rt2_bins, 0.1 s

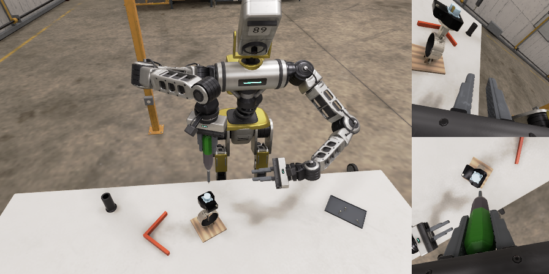R 453 -207 407, 0 0 -100, -34 -94 0, 31. L 399 -21 191, -16 -95 -25, -90 4 44, 20. Base. Camera 1019 -227 944, -76 2 -65, 5 100 -3

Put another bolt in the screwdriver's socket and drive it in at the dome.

0 133 120 127 128 128 123 253 130 137 125 140 148 135 209 128 128 128
